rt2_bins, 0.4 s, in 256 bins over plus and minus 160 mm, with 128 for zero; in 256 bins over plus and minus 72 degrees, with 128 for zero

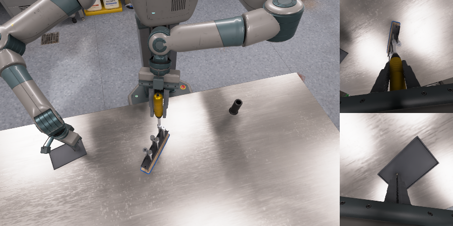R 499 -524 15, 0 0 -100, -59 -81 0, 2. L 555 -146 273, 39 -13 -91, 34 94 1, 33. Camera 922 -217 922, -48 15 -87, 25 97 3

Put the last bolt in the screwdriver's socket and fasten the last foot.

0 128 128 128 128 128 128 255 129 128 128 128 128 128 254
